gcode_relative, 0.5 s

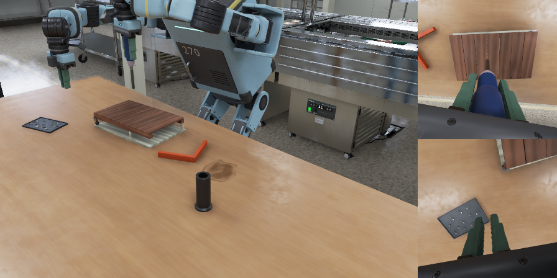R 604 -232 174, 0 0 -100, -2 100 0, 12. L 468 -2 297, 0 0 -100, -21 -98 0, 34. Base. Camera 1269 1077 619, -67 -60 -44, -66 75 0

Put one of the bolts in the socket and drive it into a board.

T2 G91 G1 X0.0 Y0.0 Z0.0 A0.0 B0.0 C0.0 S20.1
M100 (base) -3.5 -87.0 5.2
